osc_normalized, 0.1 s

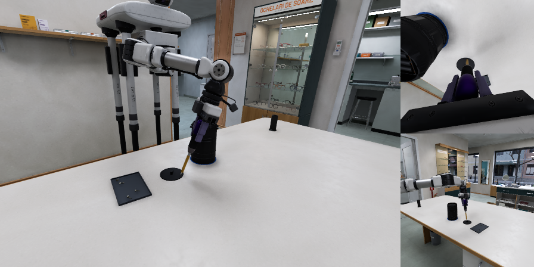R 779 -193 154, -18 -28 -94, 94 -33 -8, 35. Base. Camera 1242 -581 377, -71 62 -34, 65 76 3

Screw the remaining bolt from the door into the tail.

[0.007, 0.005, 0.027, 0.000, 0.000, 0.000, 0.54, 0.000, 0.000, 0.000]
